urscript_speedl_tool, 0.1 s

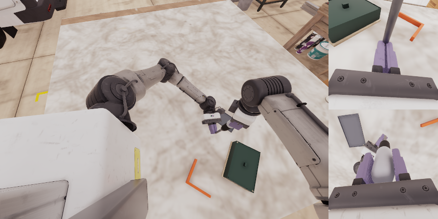R 286 407 139, 16 98 -14, -62 -1 -79, 34. L 282 621 150, 10 15 -98, -99 0 -10, 1. Base. Camera 1454, 0 91 42, 100 0 0

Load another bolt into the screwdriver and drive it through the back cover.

speedl(in_tool([0.004, 0.004, -0.001, -0.22, 0.01, 0.94]), a=5) # right
rq_move(218) # right
speedl(in_tool([0.000, 0.000, 0.000, 0.00, 0.00, 0.00]), a=5) # left
rq_move(247) # left
set_base([0.000, 0.000, 0.00])
